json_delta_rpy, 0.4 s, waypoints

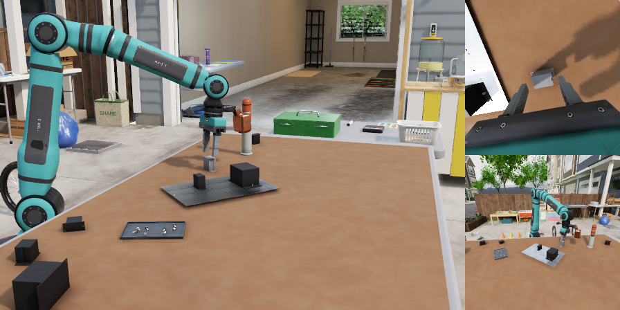R 613 208 68, -7 -7 -99, -71 71 0, 60. Camera 1116 -1372 475, -25 94 -25, 97 26 0

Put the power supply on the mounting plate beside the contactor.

{"arm": {"position": {"x": -2.3, "y": -2.3, "z": -47.0}, "grip": 0.55}}
